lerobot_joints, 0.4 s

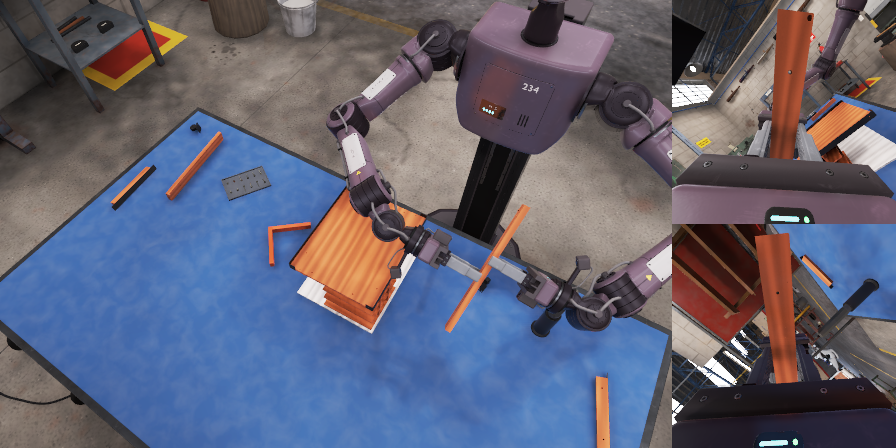R joints 59 27 -59 84 -44 29 -1, 539 111 315, -5 98 -17, -63 -16 -76, 34. L joints 46 66 -62 97 -3 63 19, 505 136 339, 3 -99 17, -63 -15 -76, 34. Torso joints 731. Base. Camera 1067 143 1186, -46 -33 -83, -55 84 -4
{"right_j1.pos": 59.3, "right_j2.pos": 27.3, "right_j3.pos": -58.6, "right_j4.pos": 83.9, "right_j5.pos": -44.0, "right_j6.pos": 28.6, "right_j7.pos": -0.9, "right_grip.pos": 31, "left_j1.pos": 45.9, "left_j2.pos": 66.1, "left_j3.pos": -61.9, "left_j4.pos": 97.1, "left_j5.pos": -2.5, "left_j6.pos": 62.8, "left_j7.pos": 18.5, "left_grip.pos": 31, "t1.pos": 731.3, "forward.pos": 0.0, "left.pos": 0.0, "turn_left.pos": 0.0}

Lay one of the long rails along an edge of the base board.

{"right_j1.pos": 59.2, "right_j2.pos": 27.4, "right_j3.pos": -58.5, "right_j4.pos": 84.1, "right_j5.pos": -43.9, "right_j6.pos": 28.4, "right_j7.pos": -0.8, "right_grip.pos": 0, "left_j1.pos": 46.0, "left_j2.pos": 66.0, "left_j3.pos": -61.9, "left_j4.pos": 97.1, "left_j5.pos": -2.6, "left_j6.pos": 62.8, "left_j7.pos": 18.6, "left_grip.pos": 53, "t1.pos": 731.4, "forward.pos": 0.0, "left.pos": 0.0, "turn_left.pos": 0.0}
